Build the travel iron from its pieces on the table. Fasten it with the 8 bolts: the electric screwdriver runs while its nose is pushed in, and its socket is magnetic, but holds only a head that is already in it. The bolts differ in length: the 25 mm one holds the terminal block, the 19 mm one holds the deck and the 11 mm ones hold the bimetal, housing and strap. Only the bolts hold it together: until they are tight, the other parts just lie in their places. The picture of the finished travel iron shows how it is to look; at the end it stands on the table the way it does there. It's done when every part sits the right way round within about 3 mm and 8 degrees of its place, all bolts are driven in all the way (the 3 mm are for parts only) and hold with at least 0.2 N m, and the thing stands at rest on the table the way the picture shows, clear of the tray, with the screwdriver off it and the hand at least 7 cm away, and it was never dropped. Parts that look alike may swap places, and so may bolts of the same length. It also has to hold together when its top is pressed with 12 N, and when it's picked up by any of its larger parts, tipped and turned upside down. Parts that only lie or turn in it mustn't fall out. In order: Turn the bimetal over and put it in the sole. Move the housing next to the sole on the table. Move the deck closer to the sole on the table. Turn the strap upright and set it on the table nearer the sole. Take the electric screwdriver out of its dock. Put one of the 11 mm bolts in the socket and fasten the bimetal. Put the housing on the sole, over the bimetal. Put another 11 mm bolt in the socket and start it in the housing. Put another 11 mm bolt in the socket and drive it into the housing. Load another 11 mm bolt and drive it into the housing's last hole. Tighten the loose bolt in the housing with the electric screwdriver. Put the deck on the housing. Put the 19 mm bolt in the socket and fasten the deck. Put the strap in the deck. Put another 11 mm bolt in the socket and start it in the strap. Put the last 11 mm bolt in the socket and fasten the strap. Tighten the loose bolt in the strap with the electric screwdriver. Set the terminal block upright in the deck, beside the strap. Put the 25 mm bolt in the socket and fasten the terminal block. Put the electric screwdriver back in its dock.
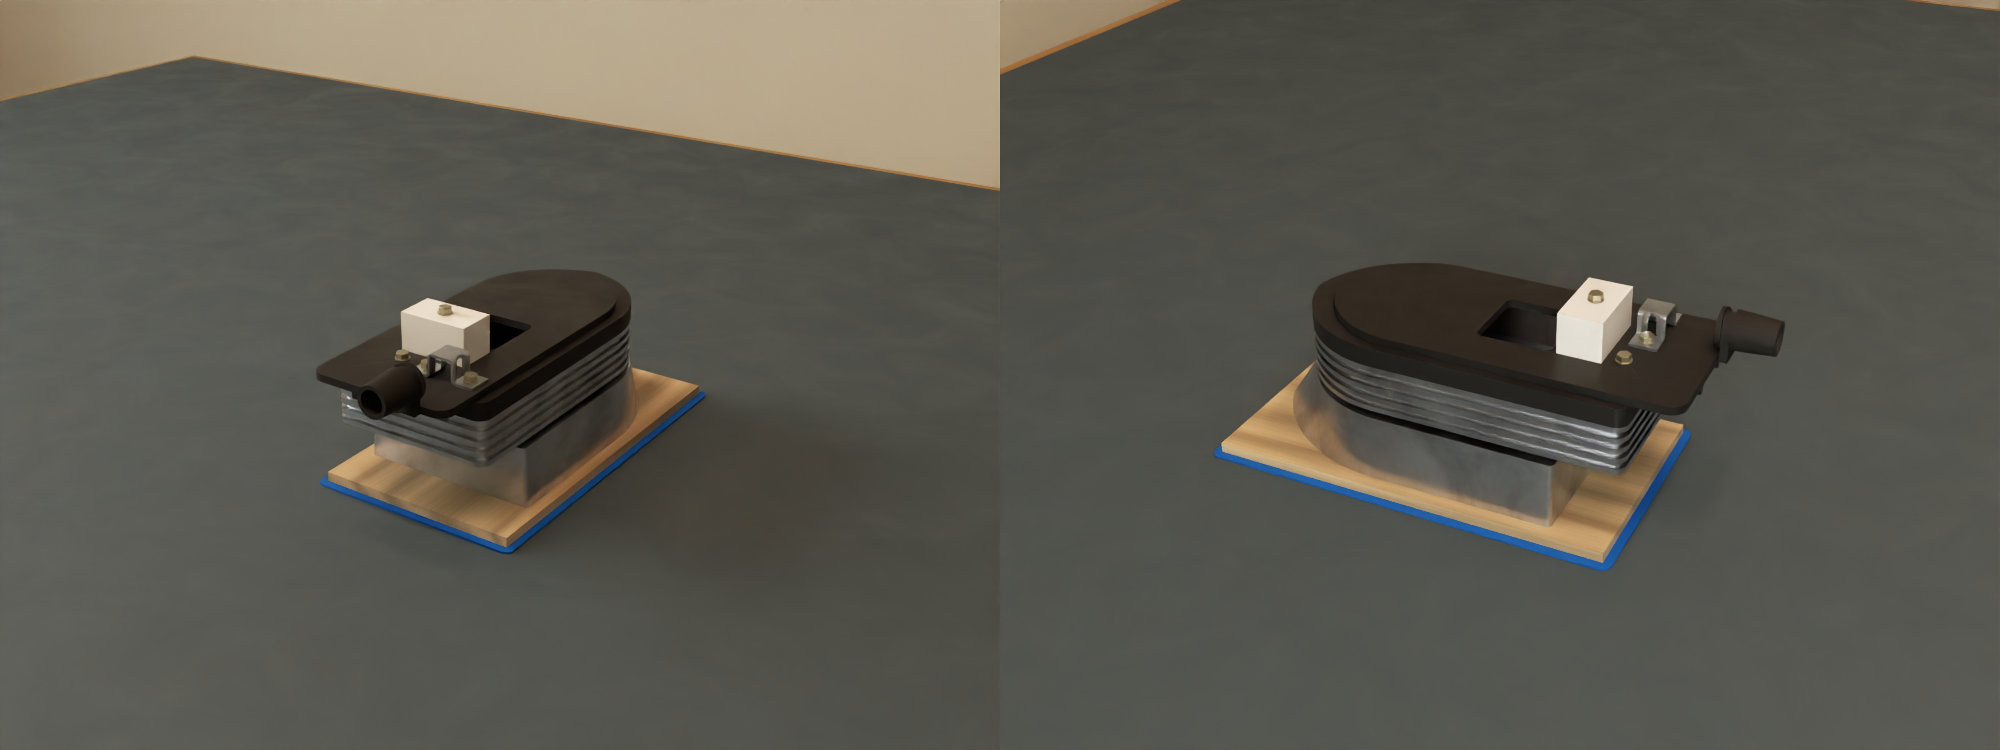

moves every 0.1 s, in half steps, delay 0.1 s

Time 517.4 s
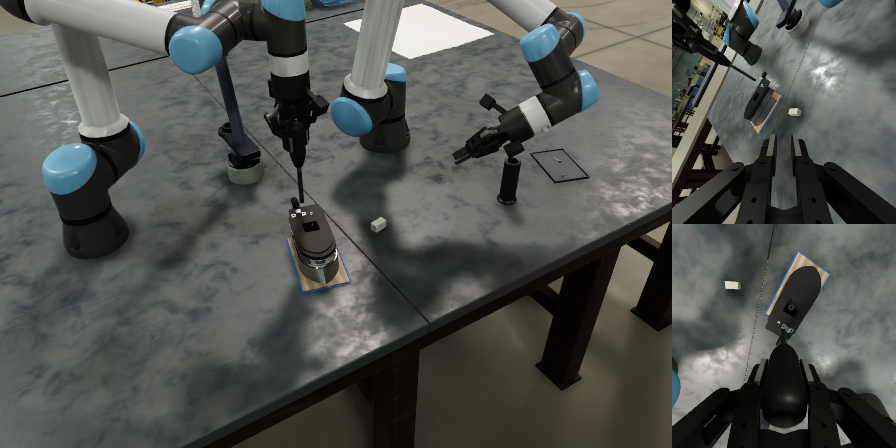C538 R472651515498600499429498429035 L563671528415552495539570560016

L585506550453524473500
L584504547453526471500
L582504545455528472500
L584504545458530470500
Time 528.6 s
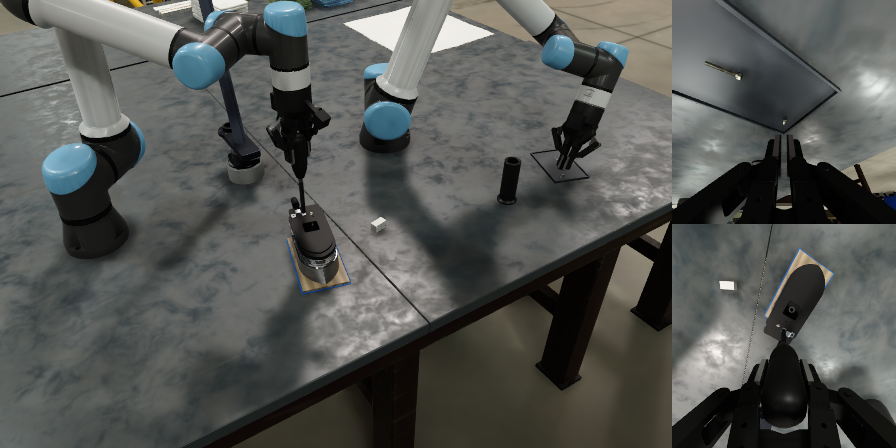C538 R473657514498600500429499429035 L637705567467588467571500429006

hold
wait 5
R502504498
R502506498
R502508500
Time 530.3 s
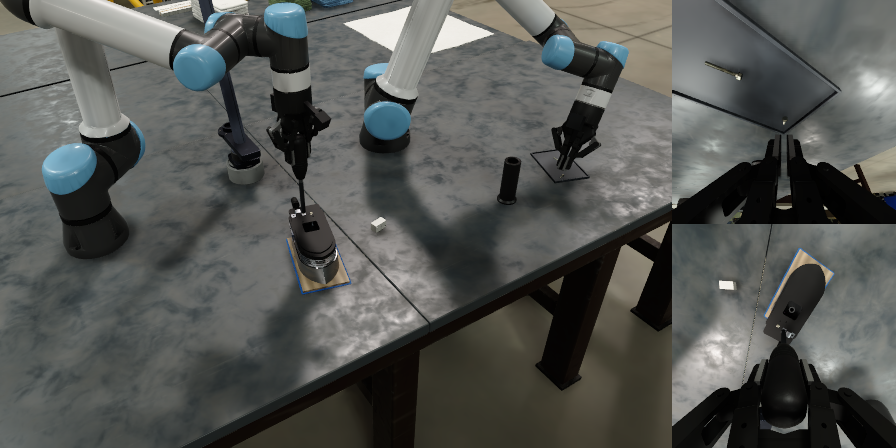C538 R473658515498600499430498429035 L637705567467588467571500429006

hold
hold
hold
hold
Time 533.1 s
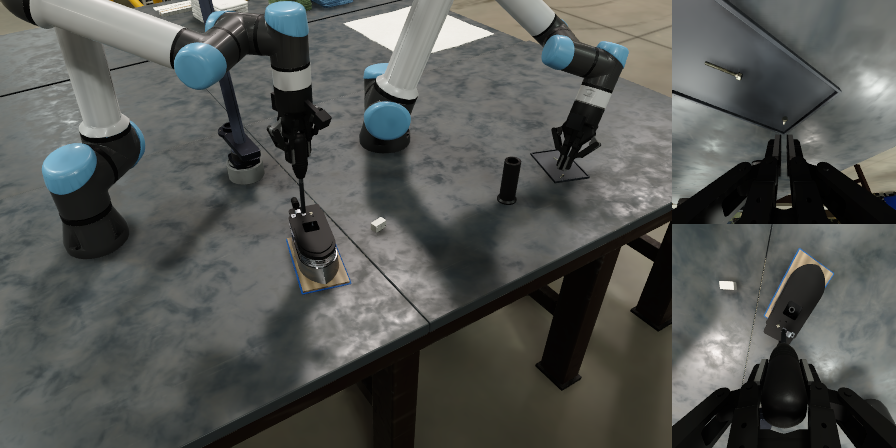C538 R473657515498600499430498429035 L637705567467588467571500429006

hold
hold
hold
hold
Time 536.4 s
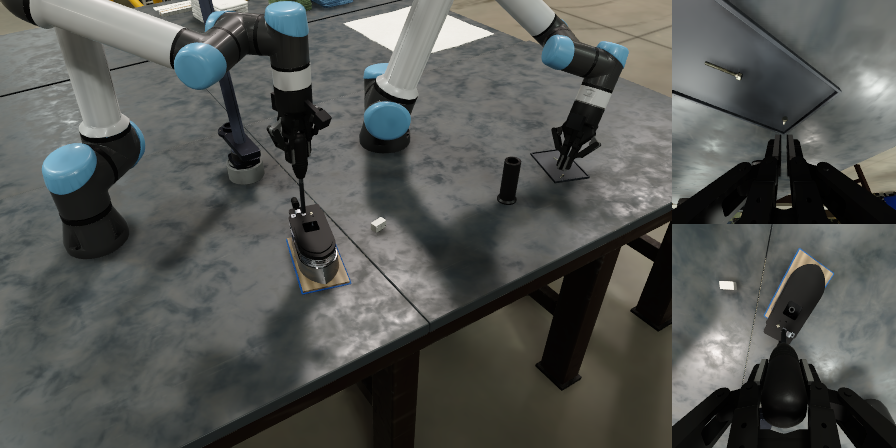C538 R473657515498600499430498429035 L637705567467588467571500429006

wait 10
R500490500 L498506500500498500500
R498480500 L497514497500496500500
R498468500 L497518497
R500466500 L498514498
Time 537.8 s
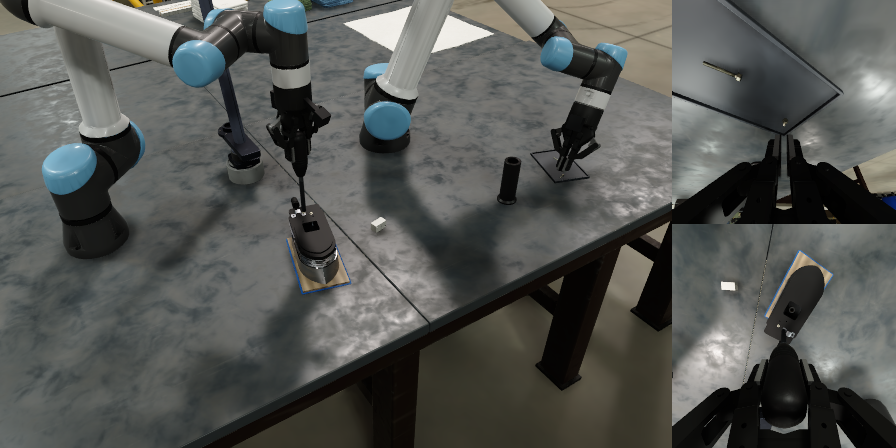C538 R473655515499600499429499429035 L637706567467588466572500430006

R504458499500506502500 L500512500
R513446495500516500500 L502510500
R526450492500530500500 L502508502503498497500
R539464490500546500500 L503504503506498493500
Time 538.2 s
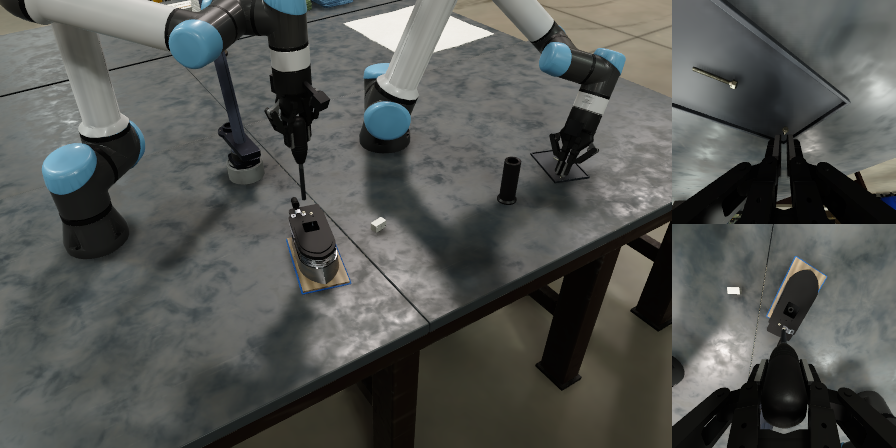C538 R474646514499600499426499433035 L637709567467588466572500430006

R547474490502554500500 L503502503513502489500
R547472490502556500500 L502500502518508482500
R546472488500556500500 L500500502518512482500
R546474488498556500500 L503500503516514485500
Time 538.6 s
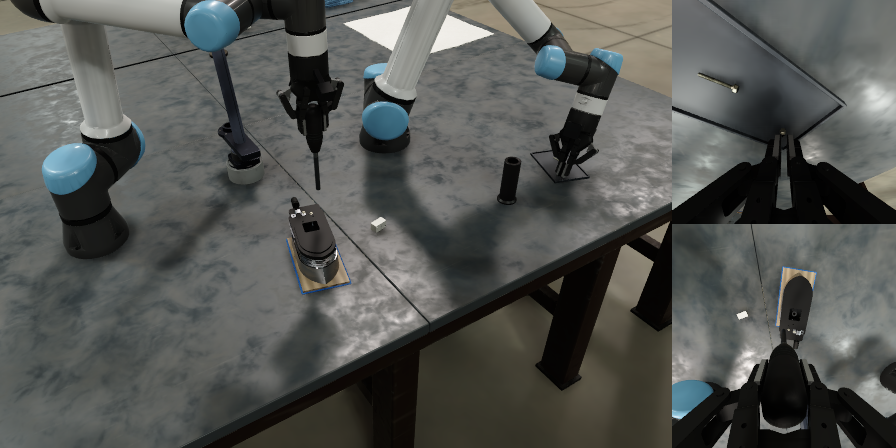C538 R483639512499600500406499466035 L637710567475593474570500429006

R544476487500556500500 L505502505511514488500
R546472488500556498500 L503500505509516488500
R546472488500556500500 L502502502511514486500
R545474490500554500500 L504502501517508479500
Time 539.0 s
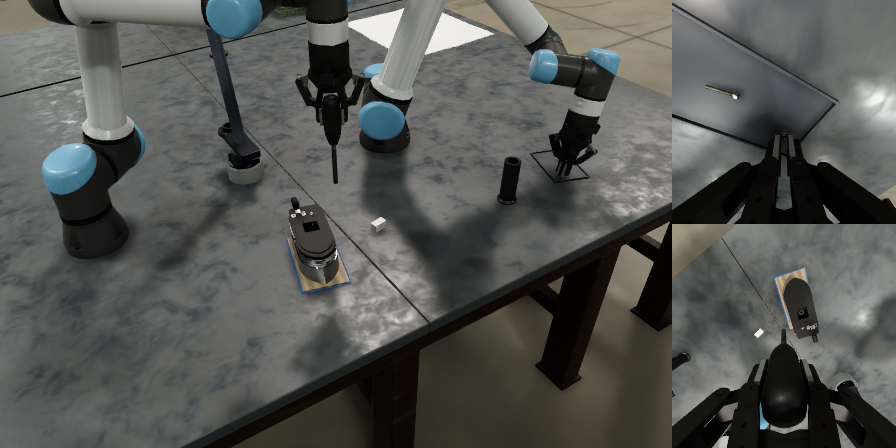C538 R495632509499600500401499515035 L638710568484598487561499421006

R543478491500550500500 L502504500517504477500
R539478492500546500500 L498502500515500479500
R530484492500536500500 L498504500511500486500
R520488494500526498500 L500506500506500493500
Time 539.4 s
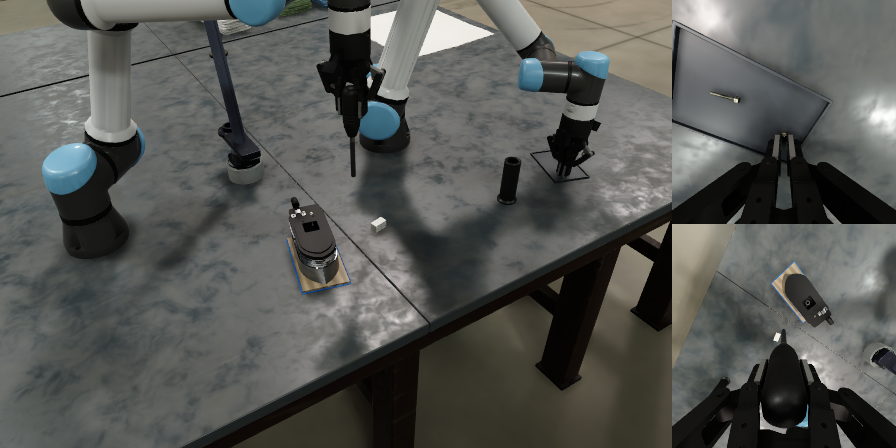C538 R503628507498600500411499547035 L638711568497600497559500419006

R511492496500514498500 L500506500
L500504500500500500494
hold
R500498498500500500500 L498498500
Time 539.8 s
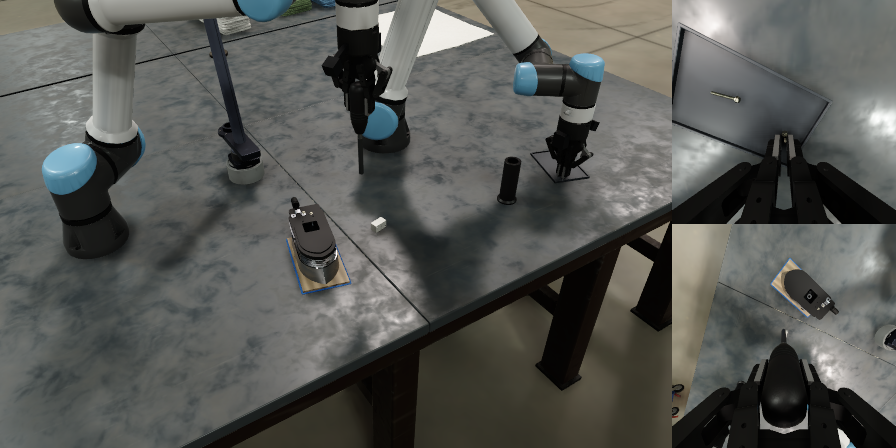C538 R506626506499600500418499557035 L638711568500600500559500419002

L498504500
R500498500
hold
hold
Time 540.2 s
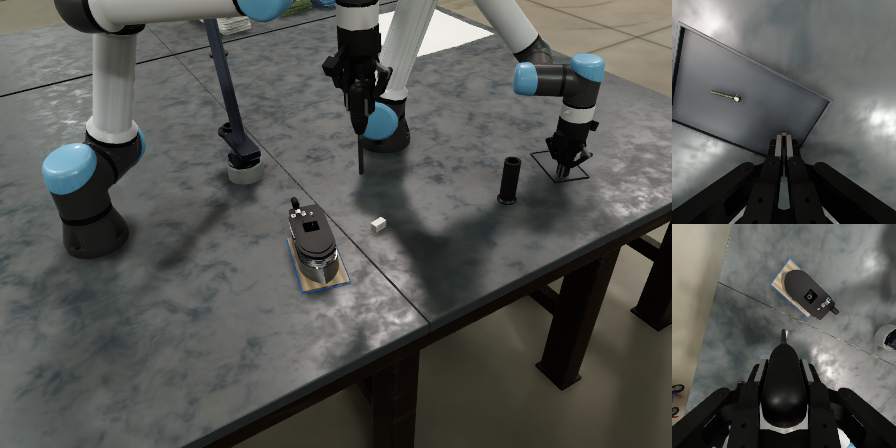C538 R506626506499600500418499557035 L638711568500600500559500419002

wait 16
L500502500
L500488500
L500466498
L497440497500496502500
L491428496501492504500
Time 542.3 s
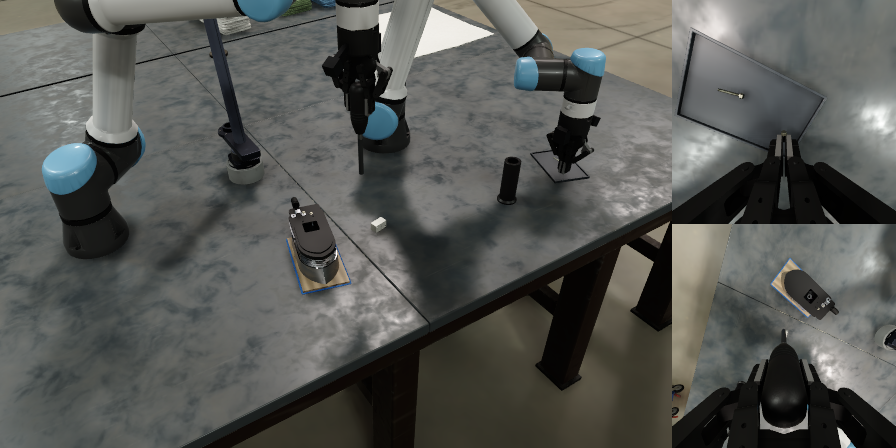C538 R506626506499600500418499557035 L638706568500600500559500419002

L476418487502486509500
L458416478503478515500
L445414471504470517500
L438420466505466522500
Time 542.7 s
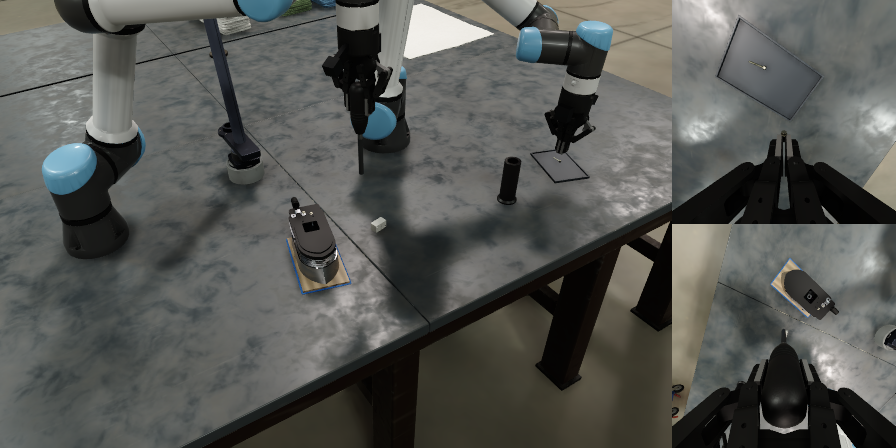C538 R506626506499600500418499557035 L630686564491600501572507430002

L428434463508460526500
L418448461510454529500
L413466458514452530500
L408482455518452531500
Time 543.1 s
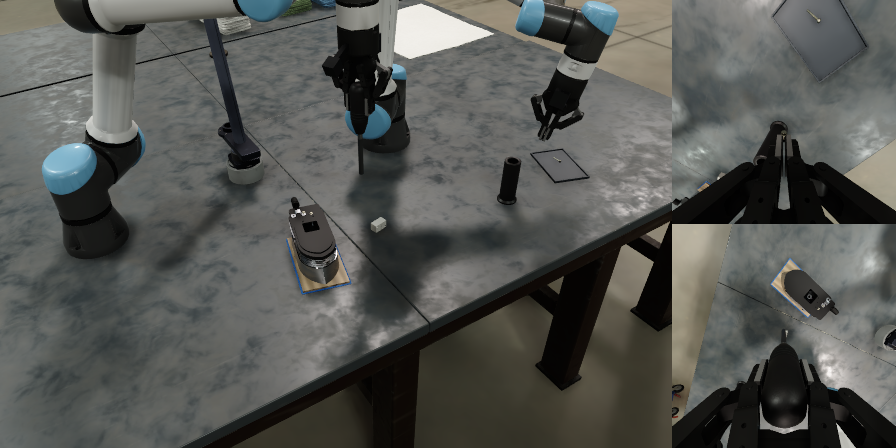C538 R506626506499600500418499557035 L613675555473596502587526458002

L406496452520452531500
L408502453522452531500
L412502454526452530500
L414498454528454529500
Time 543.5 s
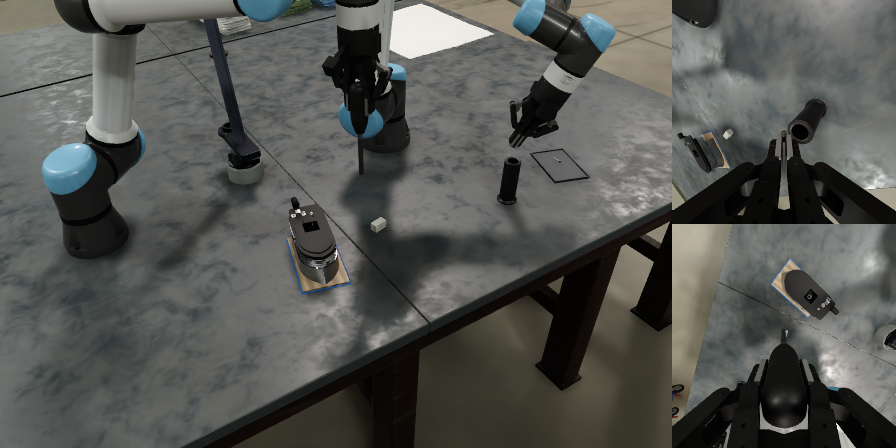C538 R506626506499600500418499557035 L595674547454589504588546492002

L410498453530456529500
L410496451530458529500
L412494452533460528500
L412496454537460529500
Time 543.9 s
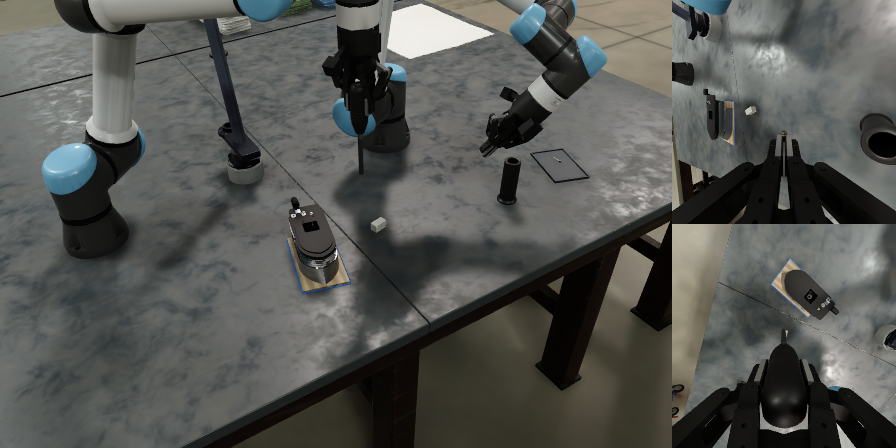C538 R506626506499600500418499557035 L576673536436576506574560531002

L412500456539464529500
L412504456541466530500
L410502453543466528500
L410498451545468527500
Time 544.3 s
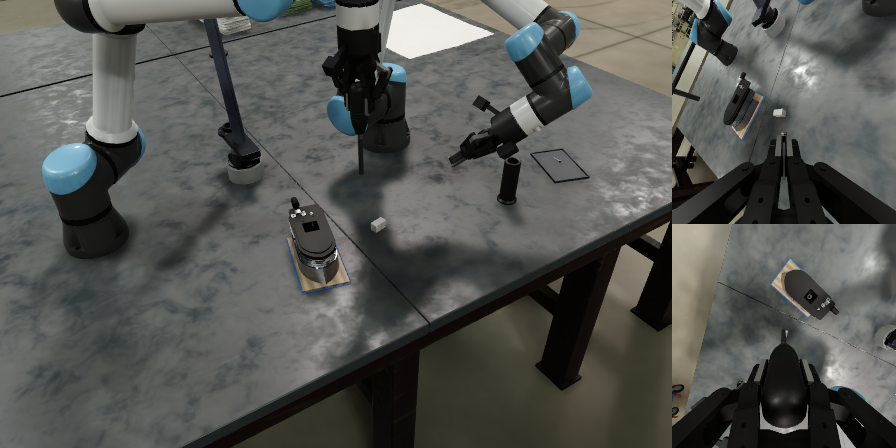C538 R506626506499600500418499557035 L557674527420559508549557566002

L412498452545472527500
L414502452547474527500
L417514457547478527500
R500500500 L419530459547480527500
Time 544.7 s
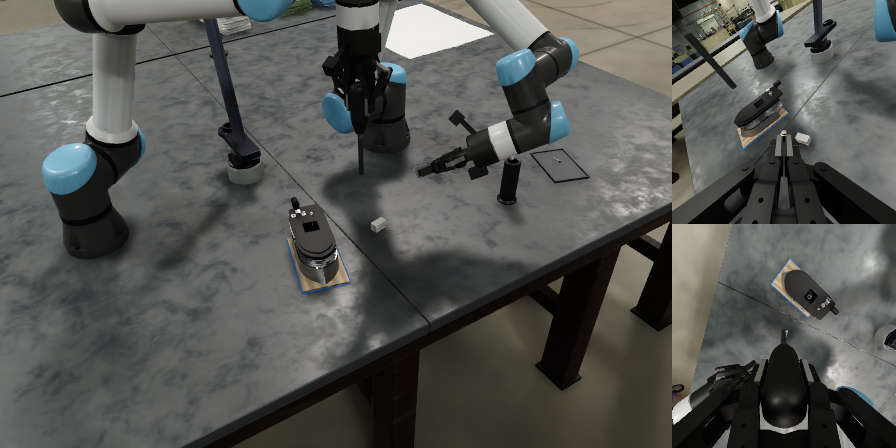C538 R506626506499600500418499557035 L535674515408538509522532592002

R500512500 L425546461546482525500
R500526498 L433558462542486522500
R500536500 L434552473531490515500
R500536502 L436534486520494511500
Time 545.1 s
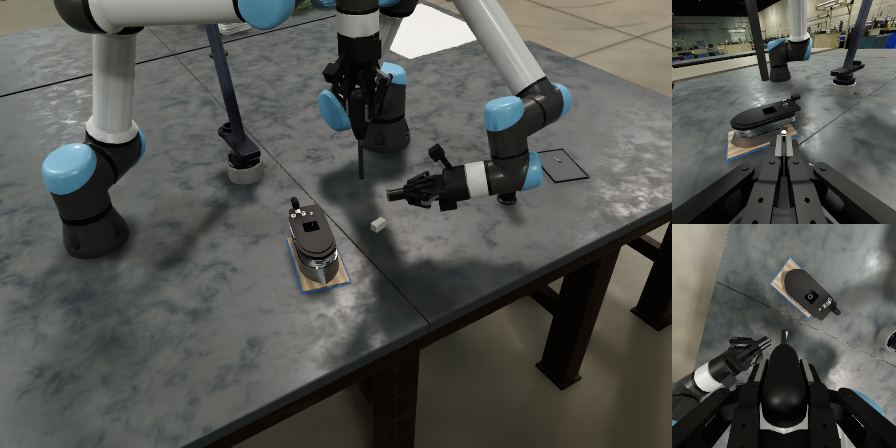C538 R506630506499600500418499557035 L522684508403521509510507599002

R500534502 L444514496509496504500
R500534500 L454504502504498501500
R500532500 L475500503
R498526500
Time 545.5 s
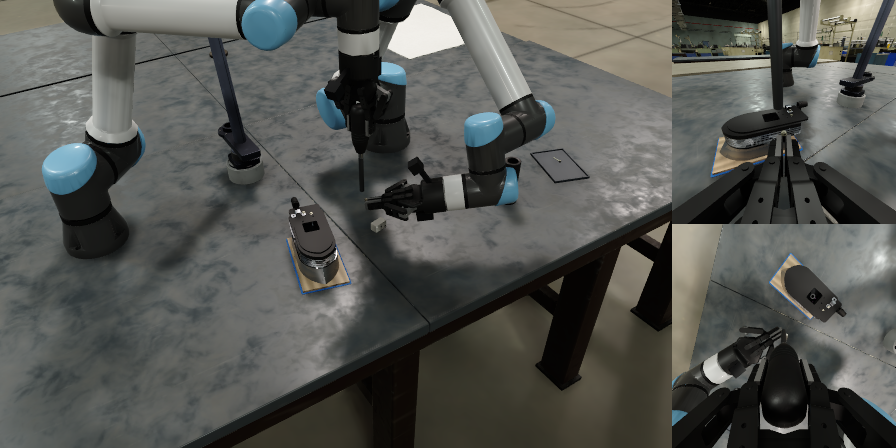C538 R506639506499600500418499557035 L510687508402518508509500600002

R498514500 L500500500
R500504500
hold
hold
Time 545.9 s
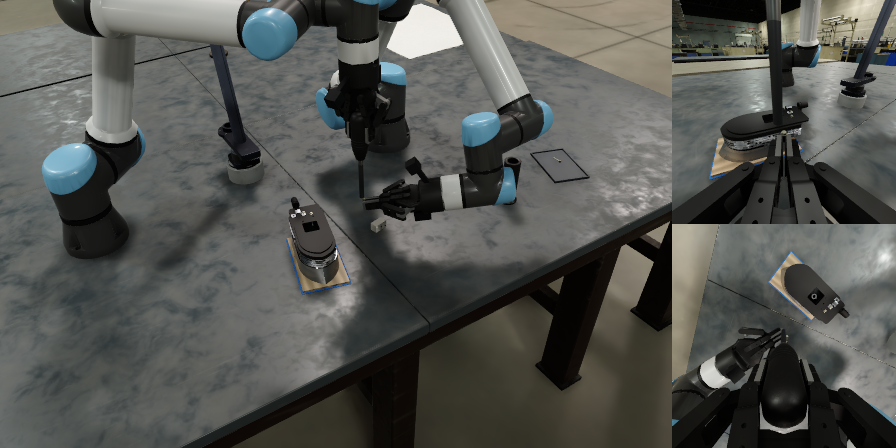C538 R506642506499600500418499557035 L510687508402518508508500600002

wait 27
R502500502
R506506510
R508510512
R505510505
R502506502
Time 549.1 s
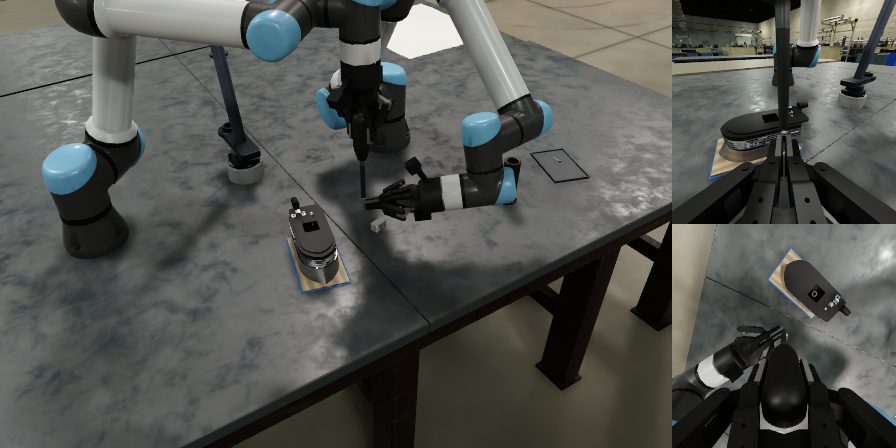C538 R507643508499600500418499557035 L510687508402518508508500600002

R499504504
L500498500
R498502502
R496502499
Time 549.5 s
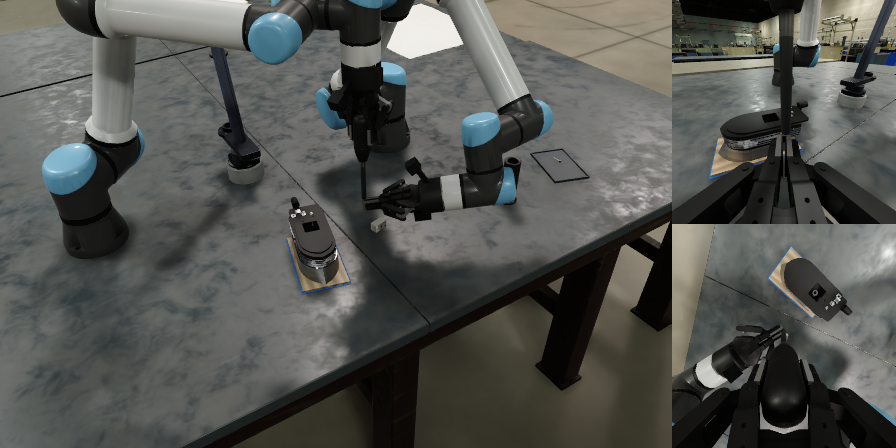C538 R507644508499600500418500557035 L510687508402518508508500600002

hold
R499504496
R499504494
R503504495
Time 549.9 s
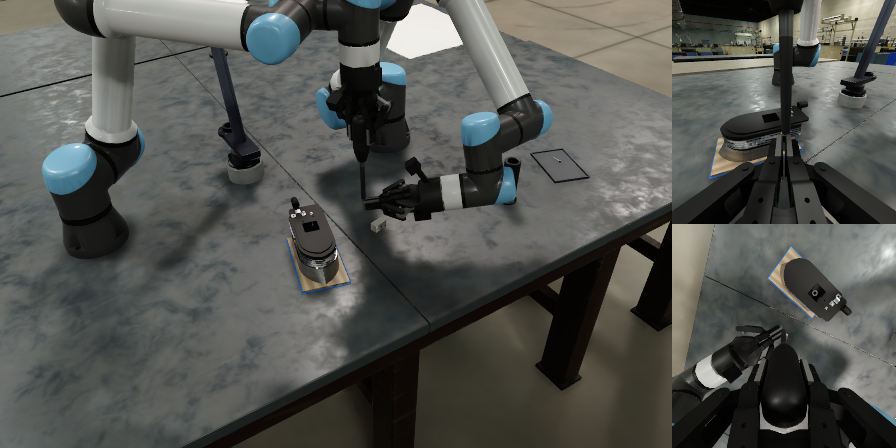C538 R507644508500600500418500557035 L510687508402518508508500600002

R505502497
R506502499498496502500
R506498501498488500500
R503500503500472498500
